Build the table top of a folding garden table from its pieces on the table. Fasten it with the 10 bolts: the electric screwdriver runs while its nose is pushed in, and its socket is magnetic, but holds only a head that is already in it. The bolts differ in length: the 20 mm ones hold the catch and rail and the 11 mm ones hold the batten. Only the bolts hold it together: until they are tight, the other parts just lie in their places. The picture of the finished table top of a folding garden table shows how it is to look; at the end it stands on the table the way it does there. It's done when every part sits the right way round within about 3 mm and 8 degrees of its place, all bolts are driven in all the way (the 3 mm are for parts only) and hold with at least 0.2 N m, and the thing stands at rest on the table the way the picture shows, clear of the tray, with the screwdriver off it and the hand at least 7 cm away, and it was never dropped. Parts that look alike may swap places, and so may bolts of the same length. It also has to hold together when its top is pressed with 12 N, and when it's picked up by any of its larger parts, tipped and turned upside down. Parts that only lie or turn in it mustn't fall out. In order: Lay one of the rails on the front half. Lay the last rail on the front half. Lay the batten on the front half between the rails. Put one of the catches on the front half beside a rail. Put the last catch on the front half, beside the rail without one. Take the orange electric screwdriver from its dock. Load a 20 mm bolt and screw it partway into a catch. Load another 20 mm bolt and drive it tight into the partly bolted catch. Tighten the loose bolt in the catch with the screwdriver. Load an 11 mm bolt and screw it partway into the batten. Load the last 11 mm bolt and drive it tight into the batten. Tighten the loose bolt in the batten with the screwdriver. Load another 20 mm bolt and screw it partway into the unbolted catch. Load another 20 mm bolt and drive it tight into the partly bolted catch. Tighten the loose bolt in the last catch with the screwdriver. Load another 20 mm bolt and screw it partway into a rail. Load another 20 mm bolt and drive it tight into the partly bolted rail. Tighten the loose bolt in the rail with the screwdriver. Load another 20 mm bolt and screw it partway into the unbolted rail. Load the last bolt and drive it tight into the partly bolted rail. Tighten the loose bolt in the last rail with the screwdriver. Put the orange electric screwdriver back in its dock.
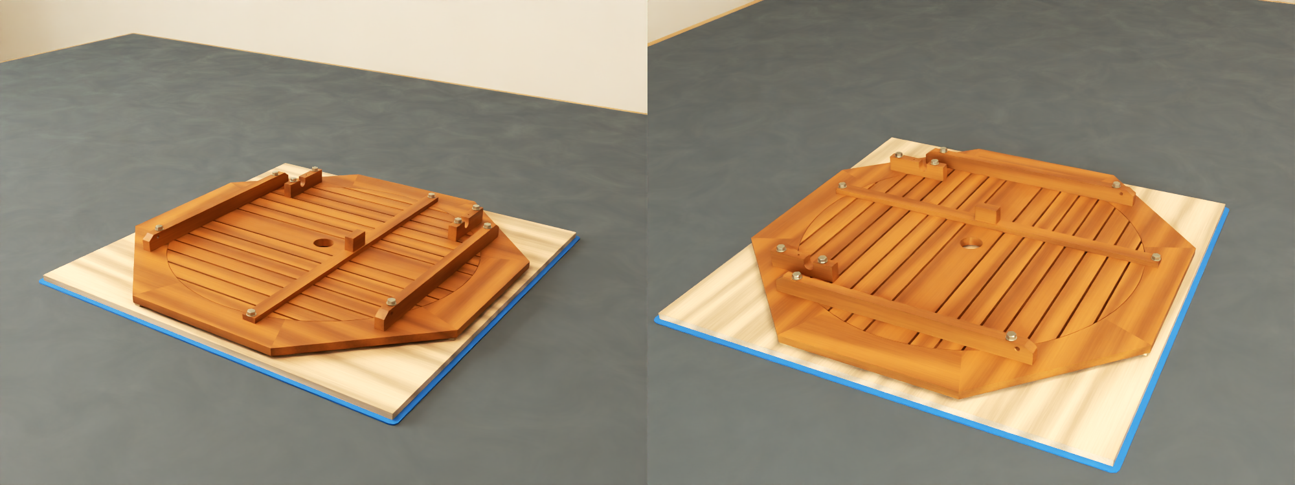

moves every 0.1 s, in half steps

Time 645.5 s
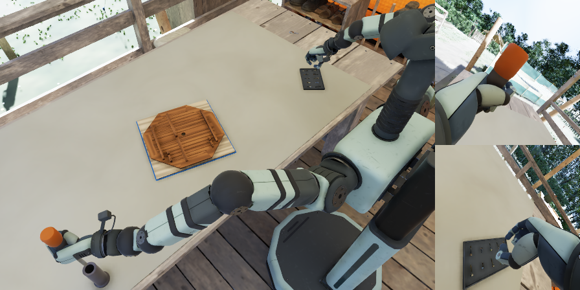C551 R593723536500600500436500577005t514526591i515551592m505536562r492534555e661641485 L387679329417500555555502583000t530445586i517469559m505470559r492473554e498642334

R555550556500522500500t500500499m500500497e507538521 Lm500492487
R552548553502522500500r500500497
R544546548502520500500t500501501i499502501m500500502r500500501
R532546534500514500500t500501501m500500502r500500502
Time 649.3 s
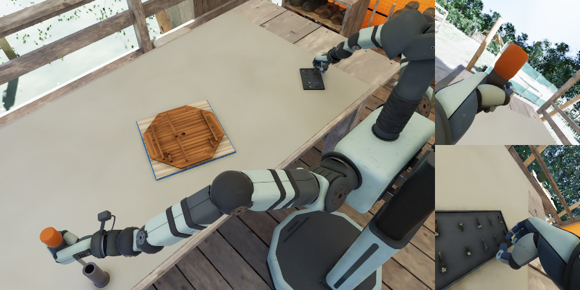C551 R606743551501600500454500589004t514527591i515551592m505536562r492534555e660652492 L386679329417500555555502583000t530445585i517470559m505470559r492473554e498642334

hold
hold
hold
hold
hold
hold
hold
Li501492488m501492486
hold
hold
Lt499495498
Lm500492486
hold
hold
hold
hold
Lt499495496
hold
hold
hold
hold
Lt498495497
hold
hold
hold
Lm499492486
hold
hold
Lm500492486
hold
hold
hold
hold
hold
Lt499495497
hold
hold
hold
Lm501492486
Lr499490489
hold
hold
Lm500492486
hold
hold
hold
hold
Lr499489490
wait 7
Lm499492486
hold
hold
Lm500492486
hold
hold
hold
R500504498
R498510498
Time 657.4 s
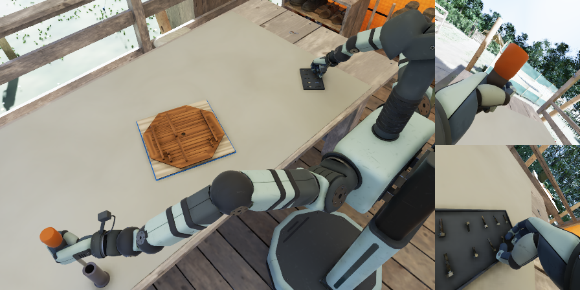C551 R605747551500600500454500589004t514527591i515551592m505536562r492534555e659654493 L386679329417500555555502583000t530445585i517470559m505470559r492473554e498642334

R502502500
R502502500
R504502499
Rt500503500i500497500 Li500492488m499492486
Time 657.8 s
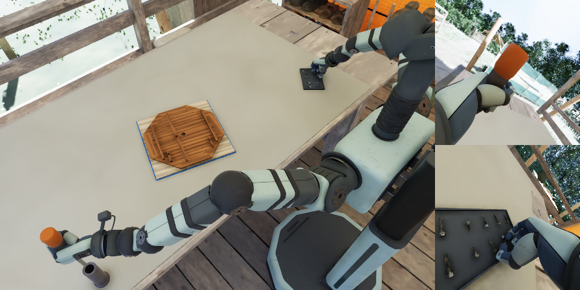C551 R605748551500600500454500589004t514527591i515551592m505536562r492534555e659655494 L386679329417500555555502583000t529445585i517470558m505470559r492473554e498642334

R502500500t500505500i500495500
R502500500 Lt499496498
Rt500504500i501495500
Rt500503500i501495500
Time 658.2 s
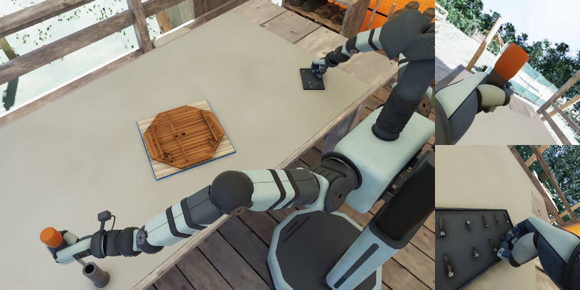C551 R605748551500600500454500589000t514532591i515547592m506536562r492534555e659655494 L386679329417500555555502583000t529445585i516470559m504470559r492473554e498642334

Rt500503500 Lm500492486
R502502498t500500499i500500499 Lt499495497i501492488
Rt500502498i500498498m500500499r500500499
Rt501503497i501497497m500500497r500500497 Lm501492486
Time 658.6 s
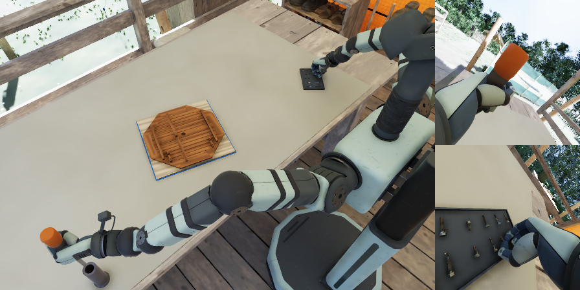C551 R605748551500600500454500589000t514533590i516545591m506536562r492534555e659655494 L386679329417500555555502583000t529445586i516470559m504470559r492473554e498642334

Ri501497498
Rt501503499m500500497
R504502501i500497499m500500497r500500498
Rr500500498
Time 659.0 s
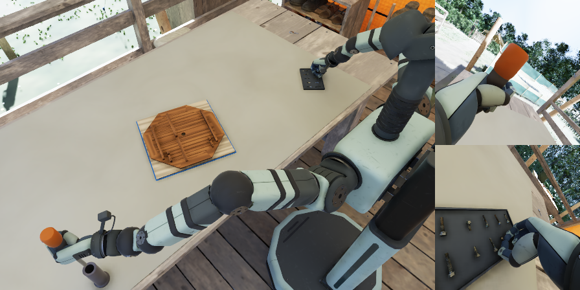C551 R605748551500600500454500589000t515533590i517544591m506536558r492534552e659655494 L386679329417500555555502583000t529445586i516469559m505470559r492473554e498642334

Rm500500497r500500498
Rr500501498 Lr500489490
hold
Rm500501499r500501498
Rm500501499
Rr500501499 Li501493488r499489490
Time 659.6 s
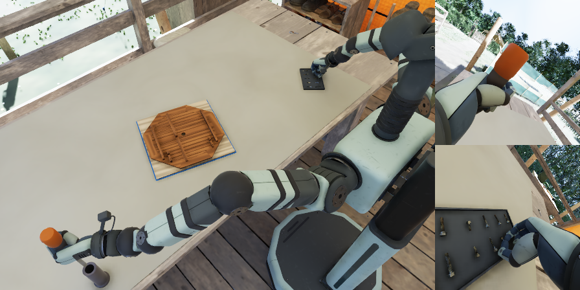C551 R605748551500600500453500589000t515533590i516544591m506537554r492536548e659655494 L386679329417500555555502583000t530445586i517470559m505470559r493473554e498642334

hold
hold
Lm500492486
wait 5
Re420448498 Lt499494497
Lm499492485
Lr498489490
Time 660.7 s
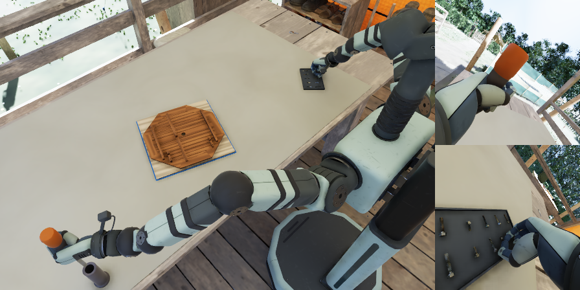C551 R605748551500600500454500589000t515533590i516544591m506537554r492536548e649648493 L386679329417500555555502583000t530445586i517470559m504470558r493473554e498642334

hold
hold
Rt500502499 Lm500492486
R502498500 Lt499494496
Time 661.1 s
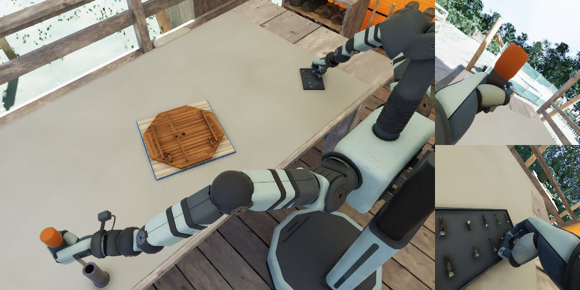C551 R605748551499600500454499589000t515533590i516544591m506537554r492536548e649648493 L387679329417500555555502583000t530445586i517470559m504470558r492473554e498642334

R502494500t500501500i500498499m500500501r500500501
R502484500r500499502
R504476501m500500502 Lr500489490
R502472500r500499502
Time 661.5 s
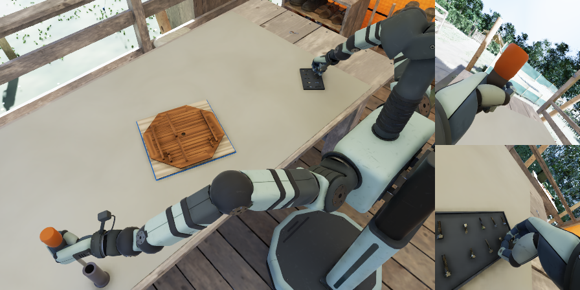C551 R605745551500600500454500589000t515533590i516544591m506537556r492535550e650646492 L386679329417500555555502583000t530445586i517470559m504470558r492473554e498642334

R502476498m500499502 Lm501492486
R502484498
Rm500500502r500500501 Lt498494495
hold
hold
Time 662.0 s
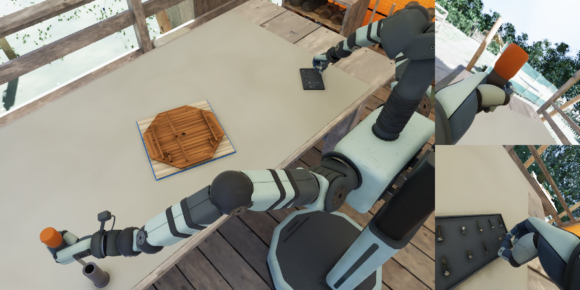C551 R605742551500600500454500589000t515533590i516544591m506537558r492534552e650644491 L386679329417500555555502583000t530445585i517470558m505470558r493473554e498642334

hold
hold
Lt499495497m500492486
Li502492488
Rr500500501 Lr499489490
hold
Lt498496497
Li501492488
Ri500499499 Lt498496498
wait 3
Lr498489490
hold
Li500492488
Lm499492487
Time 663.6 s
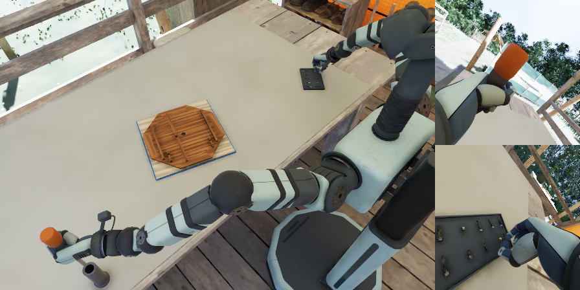C551 R605742551500600500454500589000t515533590i516544591m506537558r492534552e650644491 L386679329417500555555502583000t530445586i517470558m505470558r492473554e498642334

hold
Lt499495497
Lr500489490
hold
Li501492488m500492486
hold
Lm501492487
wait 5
Li502492488
hold
hold
hold
hold
Li501492488
Rt499500500i500498499
hold
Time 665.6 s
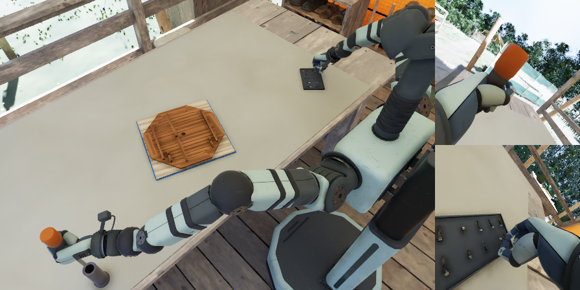C551 R605742551500600500454500589000t514533590i516544591m506537558r492534552e650644491 L386679329417500555555502583000t530445586i517470558m505470559r492473554e498642334

hold
hold
hold
Rt500501500
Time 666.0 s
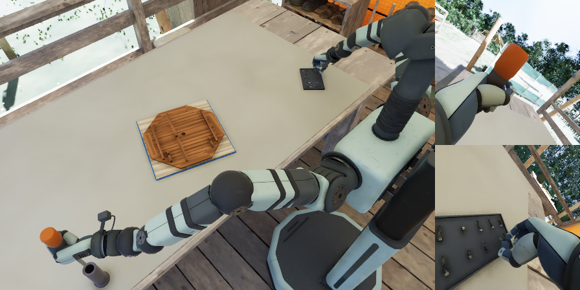C551 R605742551500600500454500589000t514533590i516544591m506537558r492534552e650644491 L386679329417500555555502583000t530445586i517470558m505470559r492473554e498642334

hold
Lm499492486
Li500492488
hold
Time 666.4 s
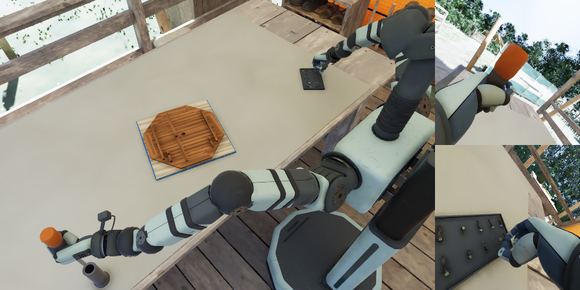C551 R605742551500600500454500589000t514533591i516544591m506537558r492534552e650644491 L386679329417500555555502583000t530445586i516470558m504470558r492473554e498642334

hold
Rt501501499 Lr498490490
hold
Li501492488m500492486
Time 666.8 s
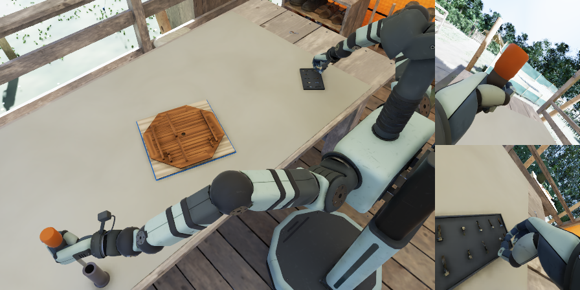C551 R605742551500600500454500589000t515533590i516544591m506537558r492534552e650644491 L386679329417500555555502583000t530445586i516470558m504470558r492473554e498642334

hold
Lm501492486r500489490
hold
R502496500 L505496505
R502486500 L509498511502502498500e498494512
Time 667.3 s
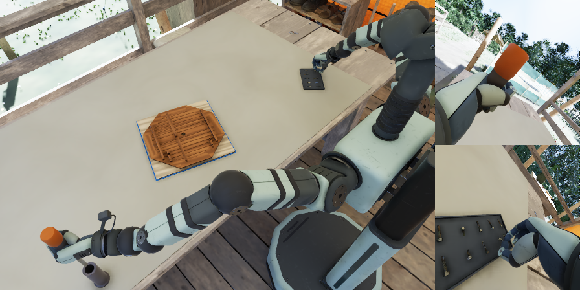C551 R605742551500600500454500589000t515533590i516544591m506537558r492534552e650644491 L387679329417500555555502583000t530445586i516469558m505470558r492473554e498642334

R493480495498500502500 L515500522506504497500e501488522
R476478485498500504500 L524504533511504493500
R453480474497500508500 L530506548515506490500i502492488e509474527
R436488464496500512500 L534510565520508488500e509470539
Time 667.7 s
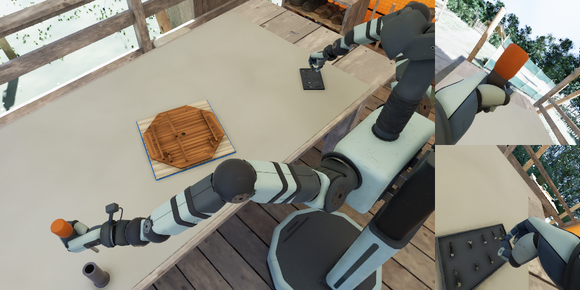C551 R597737547496600498454499589000t515533590i516544591m506537558r492534552e649641489 L392681338419499559558490581000t530445586i517469558m505470558r492473554e500638339

R427494458494498513500 L539516576522510487500e511470538
R425494458494498513500 L542516580524512485500e513472540
R425490456496498514500 L546514583524512485500
R423490454496498514500i500499500 L546514581524512483500e517476526
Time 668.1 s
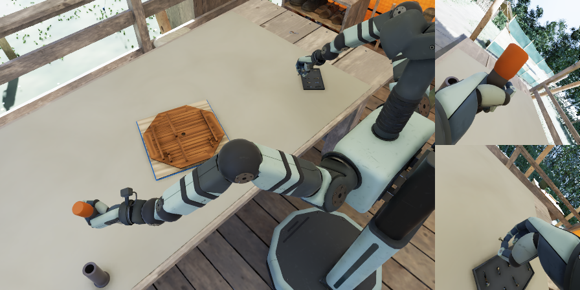C551 R580736537486599495453498588000t515533590i516544591m506537558r492534552e643640489 L400685356424496564562470572000t530445586i517469558m505470558r492473554e503632346

R421490454496498514500 L546512581524512483500i501492488e513478538
R423492454494498513500 L544512580524510485500m500492487e512482536
R423492456494498515500 L544514584524510485500
R423492456494500515500 L544514584526512485500
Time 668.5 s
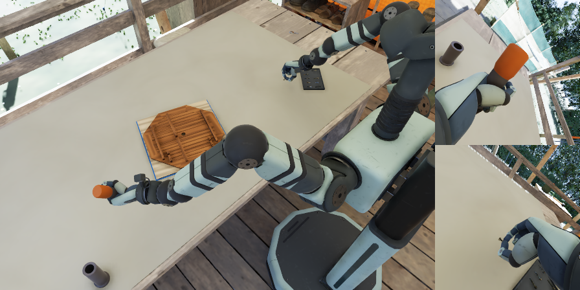C551 R562734527476597491452496588000t515533590i516544592m506537558r492534552e634640489 L410689374428492569563450559000t530445586i517469558m505470558r492473554e506627352

R423492456496500514500 L544516582526512485500
R423494456496498514500 L542518582524512483500e500498514
R425492456496498514500 L542518584524512483500
R425490458494498513500 L546516585524512485500
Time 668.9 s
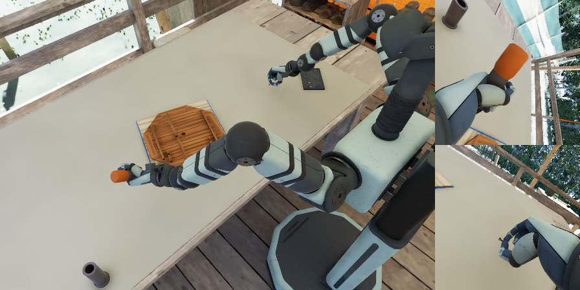C551 R546733519468594488452495587000t515533590i516544592m506537558r492534552e624641489 L417692390432487573561434544000t530445586i517469558m505470558r492473554e506626354

R423490458494498513500 L548516581524510485500
R421490456496498514500 L548516579524512485500
R421490456496500514500 L548516579524512485500
R419490457494500515500 L546516581526512485500e487514521
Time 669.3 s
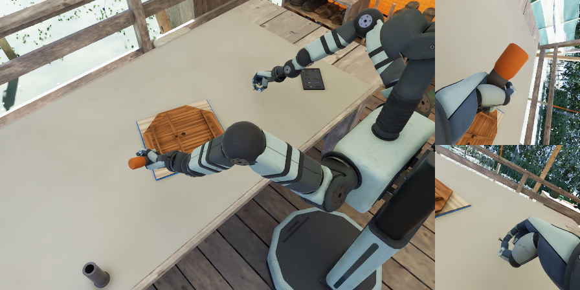C551 R526730508458589484452493587000t515533590i516544592m506537558r492534552e613643486 L429697410437479575555420523000t530445586i517469558m505470558r492473554e505628355

R426492460496498514500 L546518581526512485500
R442494466496498512500 L546518583524512485500
R459494475497500508500 L546518581524510485500
R474494483499500506500 L548518581524510485500i500492488e473534521
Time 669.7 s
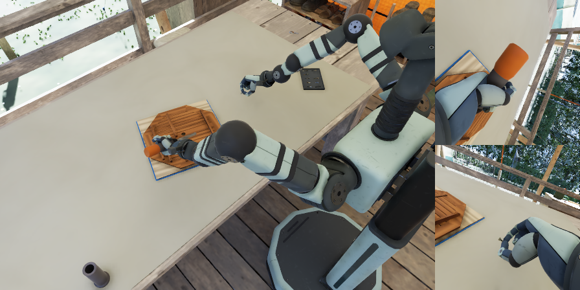C551 R514729502452586481451492587000t515533590i516544592m506537558r492534552e604646484 L438701428440471575546411503000t530445586i517469558m505470558r492473554e501632360

R489496491 L548518581524512485500
R499498496500500502500 L546518581524512485500m499492487
L546518583526512485500
L546516585524512485500e485536553
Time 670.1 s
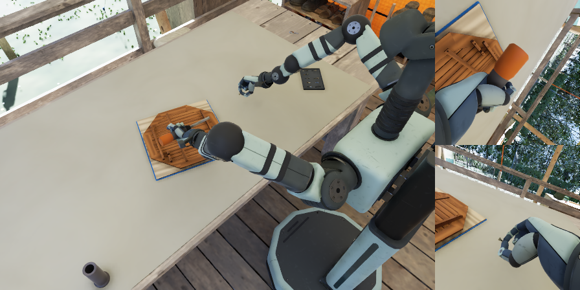C551 R512729501451585481451491587000t515533590i516544592m506537558r492534552e603646483 L448705445442463573535408481000t530445585i516469559m504470558r492473554e496640366

L544514582524512485500
L542514578524510485500i501492488
L536514567520510486500m500492487
L529510556515508490500
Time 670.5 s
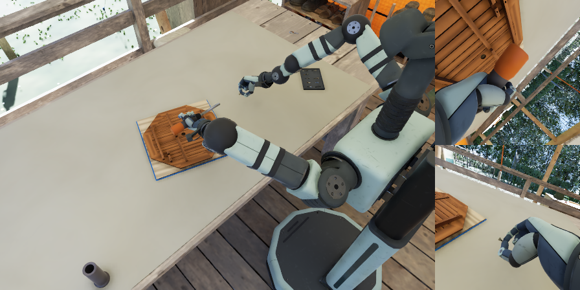C551 R513729501451585481451491587000t515533590i516544592m506537558r492534552e603646483 L455709461444457570524410464000t530445585i516469559m504470558r492473554e494648376

L521508541511506493500
L517504526509504495500i502492488m501492487
L510500513
hold
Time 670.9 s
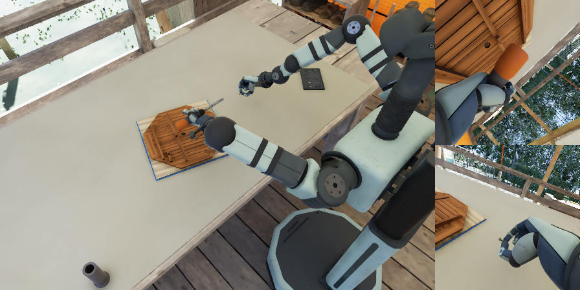C551 R513729501451585481451491587000t515533590i516544592m506537558r492534552e603646483 L458710467444455569521411459000t530445585i517469559m505470558r492473554e493652381

hold
hold
hold
Lt498496498r498489490
hold
hold
Lm500492487
hold
Lr499489490
hold
hold
hold
hold
Li501492488m499492487r500489490
hold
Lt499496497
hold
hold
Lr499489490
Lm500492487
hold
hold
hold
Lm501492487
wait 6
Lr498489491
Lm500492487
Lt498496498
hold
hold
hold
Lr499489490
hold
Lm499492487
hold
hold
Lr500489490
hold
Lm500492487
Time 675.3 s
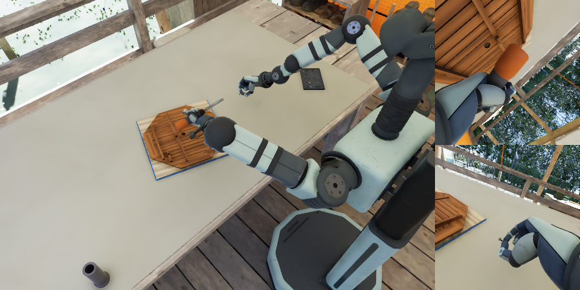C551 R513729501451585481451491587000t515533590i516544592m506537558r492534552e603646483 L458710467444455569521411459000t530445586i517469559m505470558r493473554e493652381

hold
hold
Lm501492487
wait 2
Li501492489
Lr499489491
Lt499496497
hold
L504498502498502500500
L505498507496502499500m500492487
L508500513490502501500r498489490
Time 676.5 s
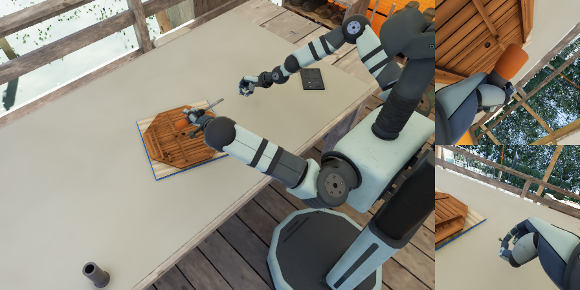C551 R513729501451585481451491587000t515533590i516544592m506537558r492534552e603646483 L458710467444456570520411459000t530445585i517469559m505470558r493473554e494652381

L513502524482502500500t499497498e512492518
L518506535476504499500
L522510545468504500500
L524514549464504501500i501492488
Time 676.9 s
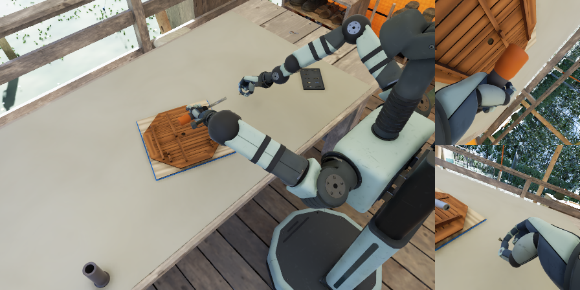C551 R513729501451585481451491587000t515533590i516544592m506537558r492534552e603646483 L461713475447468578520405475000t530445585i517469559m505470558r492473554e497649386

L524514549462504499500
L524512549462504499500
L524510547464504499500
L527510544468504500500r500489491
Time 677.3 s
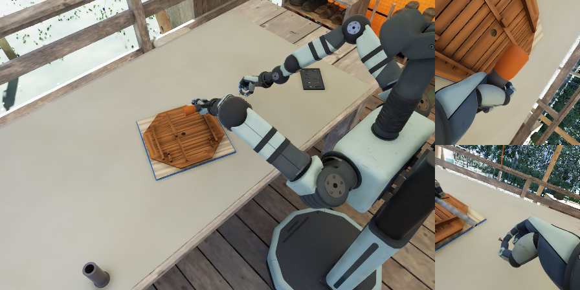C551 R513729501451585481451491587000t515533590i516544592m506537558r492534552e603646483 L466716485449487585520402497000t530445585i516469559m505470558r492473553e504648396

L529510538476502499500m499492487
L529508528484502500500
R500498498 L528506518
L521502509
